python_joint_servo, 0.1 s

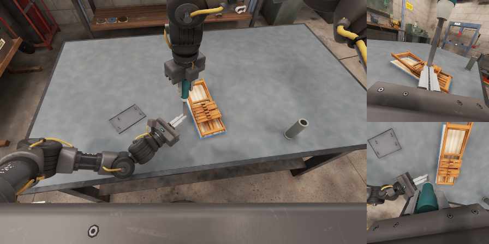R joints 110 -1 -110 90 -69 20 -33, 510 -5 260, 1 1 -100, 56 -83 0, 35. L joints 41 28 -105 98 48 -11 -138, 504 1 101, 71 -71 -3, -71 -71 1, 1. Torso joints 762. Base. Head 0 58. Camera 119 0 683, 53 0 -85, 0 -100 0
right.servo_j([1.924, -0.015, -1.928, 1.577, -1.201, 0.344, -0.575])
right.gripper.move(0.035)
left.servo_j([0.707, 0.487, -1.839, 1.716, 0.829, -0.192, -2.407])
left.gripper.move(0.001)
torso.move(0.762)
base.move(0.000, 0.000, 0.000)
head.move(-0.002, 1.012)

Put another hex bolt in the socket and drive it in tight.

right.servo_j([1.924, -0.014, -1.928, 1.581, -1.199, 0.338, -0.572])
right.gripper.move(0.000)
left.servo_j([0.707, 0.487, -1.840, 1.718, 0.831, -0.190, -2.409])
left.gripper.move(0.016)
